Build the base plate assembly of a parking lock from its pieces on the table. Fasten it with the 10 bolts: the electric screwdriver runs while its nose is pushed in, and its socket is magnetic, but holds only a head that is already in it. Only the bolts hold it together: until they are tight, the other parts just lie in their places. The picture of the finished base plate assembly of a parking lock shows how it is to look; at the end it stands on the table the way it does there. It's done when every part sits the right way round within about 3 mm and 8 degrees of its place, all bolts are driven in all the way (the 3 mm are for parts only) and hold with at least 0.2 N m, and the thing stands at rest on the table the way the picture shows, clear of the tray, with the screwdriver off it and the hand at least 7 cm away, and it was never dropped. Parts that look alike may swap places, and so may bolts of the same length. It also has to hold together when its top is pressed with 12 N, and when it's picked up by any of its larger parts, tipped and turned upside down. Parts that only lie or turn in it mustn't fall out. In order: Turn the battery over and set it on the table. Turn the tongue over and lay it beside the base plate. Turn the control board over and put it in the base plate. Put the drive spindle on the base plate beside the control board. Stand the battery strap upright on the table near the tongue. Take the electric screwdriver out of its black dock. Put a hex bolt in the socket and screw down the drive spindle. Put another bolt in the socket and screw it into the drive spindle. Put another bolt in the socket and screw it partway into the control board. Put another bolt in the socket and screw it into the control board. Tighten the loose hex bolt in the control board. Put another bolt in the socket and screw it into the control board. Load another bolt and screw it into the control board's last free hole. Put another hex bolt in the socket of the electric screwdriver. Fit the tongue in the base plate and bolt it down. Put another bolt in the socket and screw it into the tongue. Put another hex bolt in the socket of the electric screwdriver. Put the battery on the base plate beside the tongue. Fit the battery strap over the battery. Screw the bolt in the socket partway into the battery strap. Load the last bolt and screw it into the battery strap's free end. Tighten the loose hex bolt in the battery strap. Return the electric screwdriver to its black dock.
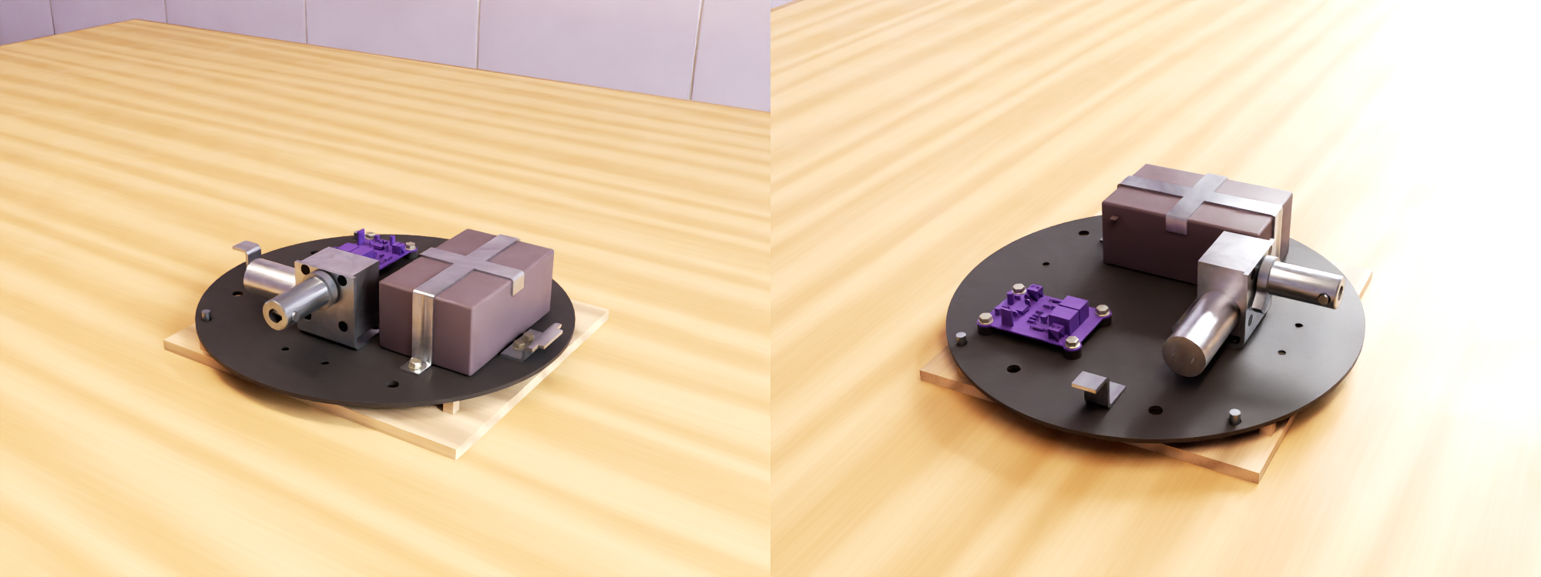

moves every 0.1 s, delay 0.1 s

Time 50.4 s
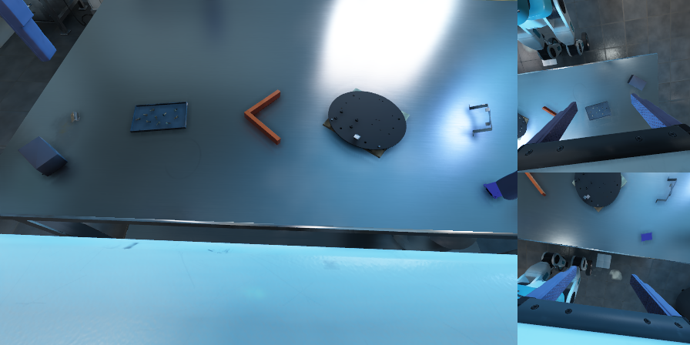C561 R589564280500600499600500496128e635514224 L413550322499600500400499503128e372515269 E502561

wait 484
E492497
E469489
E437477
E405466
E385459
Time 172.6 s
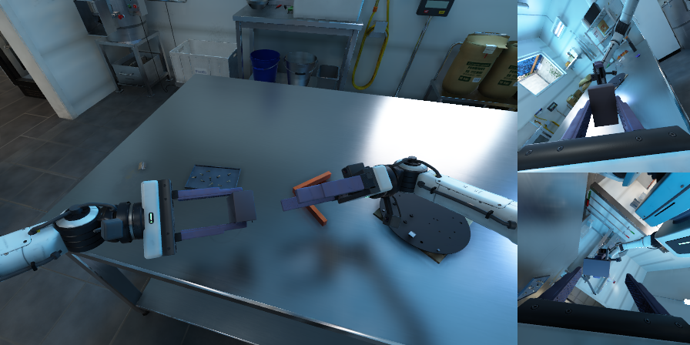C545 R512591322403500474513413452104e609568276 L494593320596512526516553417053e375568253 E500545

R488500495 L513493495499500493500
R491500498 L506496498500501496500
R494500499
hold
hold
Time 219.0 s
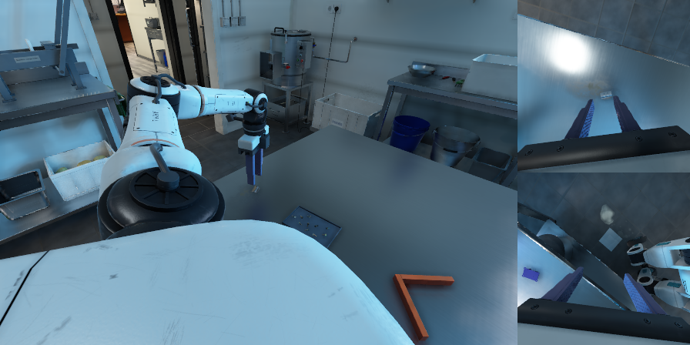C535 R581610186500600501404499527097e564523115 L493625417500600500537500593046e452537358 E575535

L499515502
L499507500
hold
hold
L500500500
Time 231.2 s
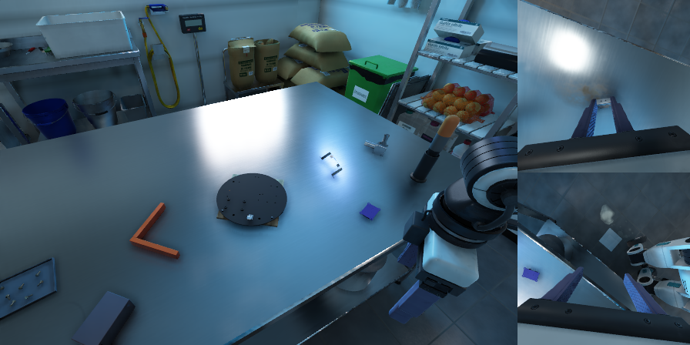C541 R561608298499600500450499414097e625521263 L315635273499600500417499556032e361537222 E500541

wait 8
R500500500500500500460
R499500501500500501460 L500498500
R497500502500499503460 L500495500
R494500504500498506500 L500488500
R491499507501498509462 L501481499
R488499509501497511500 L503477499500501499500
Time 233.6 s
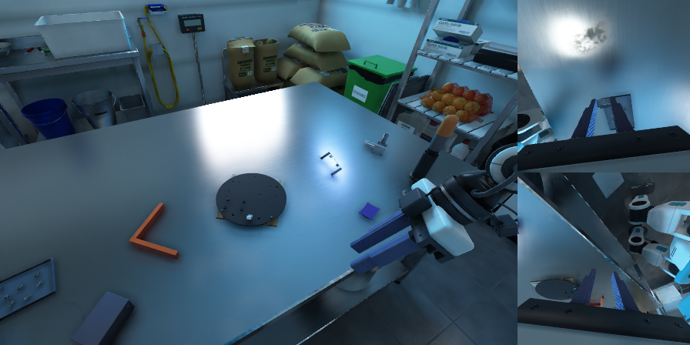C541 R543604310443582501471481406038e631531255 L351616284528596501453512587032e362534216 E500541

R487496512503497514500e500506502 L550494515507517488500
R487495511503498514500 L549494515508517487500e499503506
R486495510504498514500e499508504 L549495516509516487500
R486496510504497514500 L550495516510516488500
R487495511504498514500 L551493516511516488500
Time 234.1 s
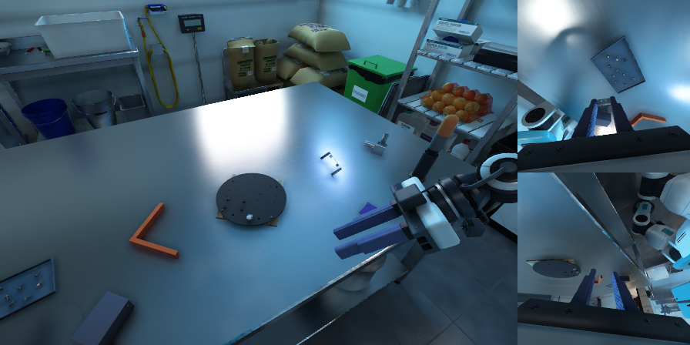C541 R535602316423564502481480404038e630536257 L379614293550587502487505599032e362536221 E500541

R488496510503498514500 L550495514511515488500
R488495509504498514500 L547495514512514488500
R488495510504498514500 L546494515513514488500
R489494511504499514500 L546494516513514488500
R488494511504499514500 L546494516514513488500
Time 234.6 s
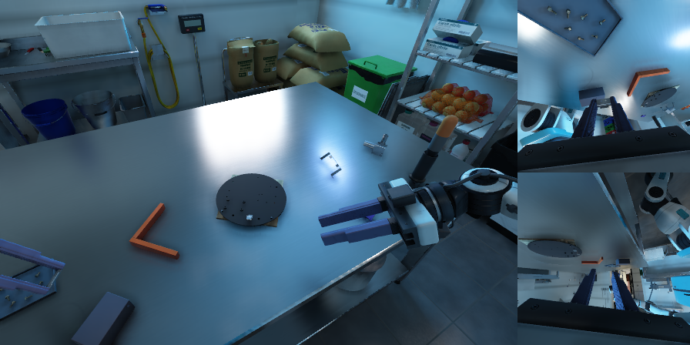C541 R528598323408538502491483402038e628546261 L410610303570571503517479596032e362539230 E500541

R488494510505499514500 L546493515514512488500
R488495510505499514500 L547493515515511488500
R488495511504500514500 L548494516516510488500
R488495511504500514500 L548494516516510488500e505506523
R488495510504500513500 L547493516516509488500
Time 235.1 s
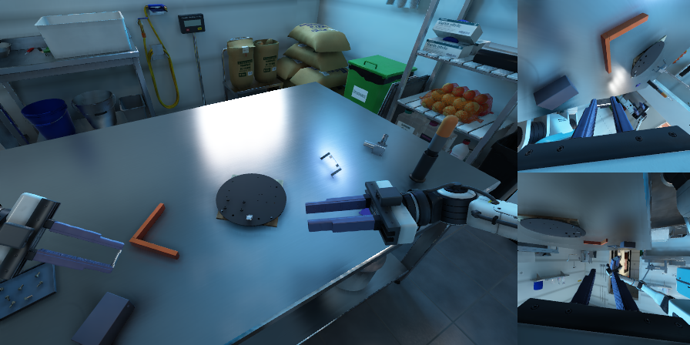C541 R522596328401515503495489401038e623555265 L434607311584554504528450582032e363543239 E500541

R488496508503500510500 L547492516517508489500
R489498505502500507500 L548492513518507489500
R490499502501500505500e494506506 L548490514518507488500
R489501501 L548490515518506488500e513517526
R488501502 L549491516518505489500
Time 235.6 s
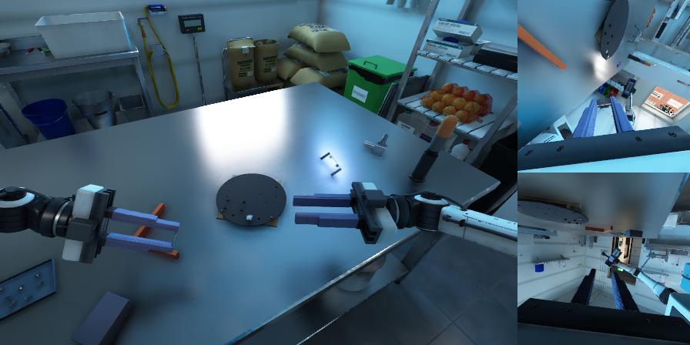C541 R515594331400499503497493400038e617562271 L464601321595531504524418552032e369551255 E500541

R487500501 L549490517519504489500
R487499501 L548491517519503488500
R488499501 L547493516519502488500
R489499500 L543494515518501490500
R491500500 L537494513515501491500
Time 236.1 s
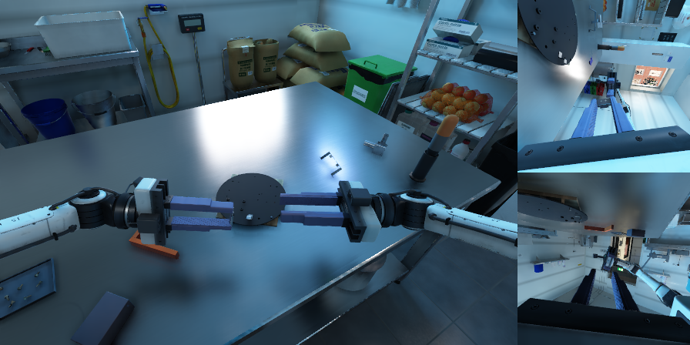C541 R508594332400499503497493400038e615563273 L491596330600508505507402518032e382565269 E500541

R493500500 L527495510511500493500
R495500501 L517497507508500495500
R497500500 L508498503
L503499501
L501500500500499500500
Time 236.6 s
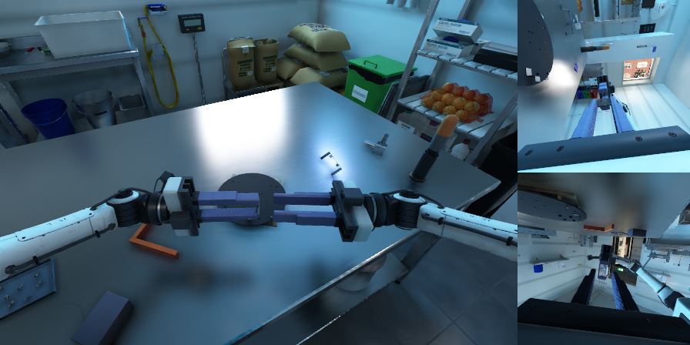C541 R506594332400499503497493400038e613564274 L500594334600500504499400506032e389571272 E500541

hold
L499500500
hold
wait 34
R498500500
R495500501
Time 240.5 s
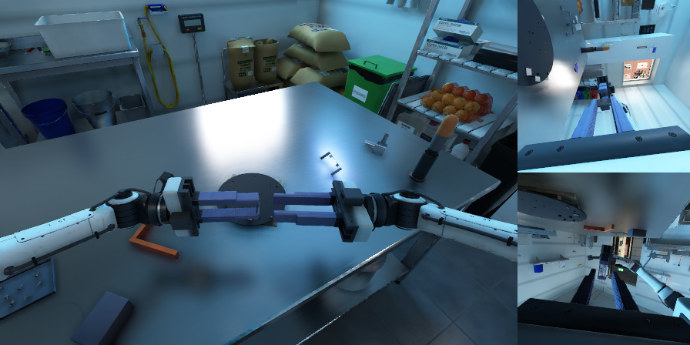C541 R506594332400499503497493400038e614564274 L500594334600500505499400506032e389572272 E500541

R490499501501499500500
R487500500
R486499500500499500500
R487499500
R490499500
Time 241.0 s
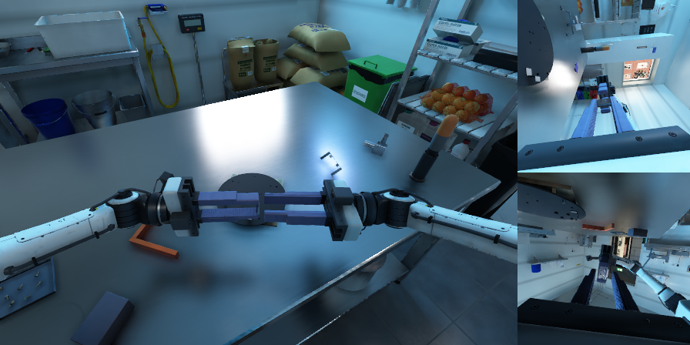C541 R501593332400499501499493400038e611565276 L500594334600500505499400506032e389571272 E500541

R493500500
hold
hold
R500500500500500499462
hold
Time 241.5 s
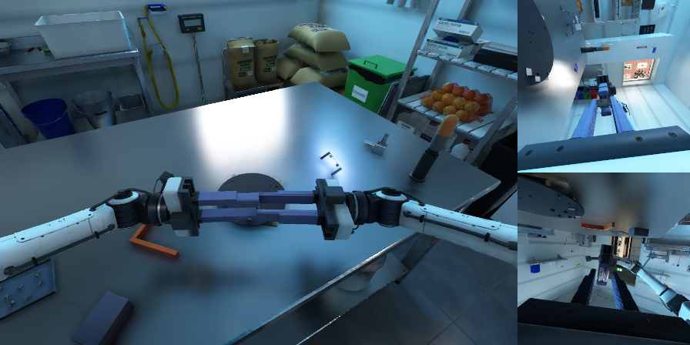C541 R497593332400499501499493400038e609566277 L500594334600500505499400506032e389571272 E500541

hold
hold
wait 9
L500500500500500500514
hold
hold
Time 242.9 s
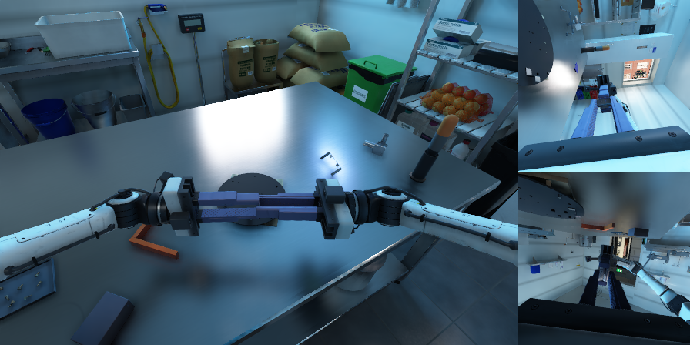C541 R497593332400500501499493400021e609565277 L500594334600500505499400506032e389572272 E500541

hold
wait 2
L497500500
L491500499
L483500499
L475501498
